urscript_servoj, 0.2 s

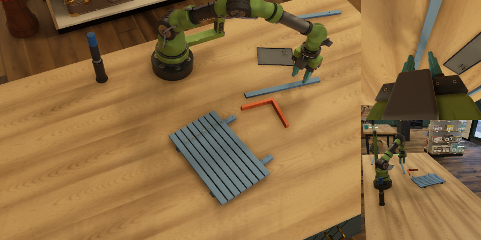R joints -34 48 34 81 -48 70 125, 284 414 50, -1 0 -100, -94 -34 1, 38. Camera 1026 -385 1171, -53 22 -82, 38 92 -1
servoj([-0.5959, 0.8389, 0.5862, 1.4221, -0.8299, 1.2145, 2.1740])
rq_move(152)

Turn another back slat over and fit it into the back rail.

servoj([-0.6755, 0.8797, 0.5191, 1.3134, -0.7948, 1.2538, 2.4001])
